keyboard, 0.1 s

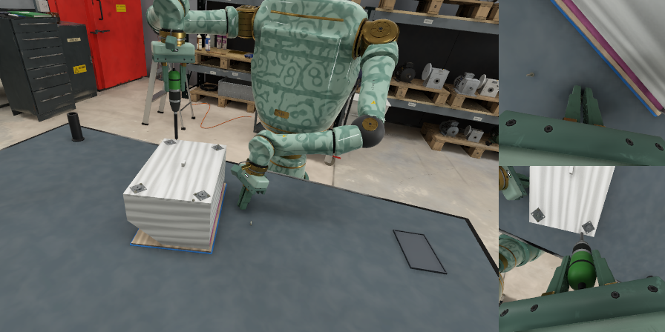R -200 238 830, 0 100 0, -92 0 -40, 34. L 32 559 704, -22 96 -14, -50 0 86, 6. Base. Camera 574, 5 51 86, 100 -10 0

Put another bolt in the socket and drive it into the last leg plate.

R> x10 L> d5
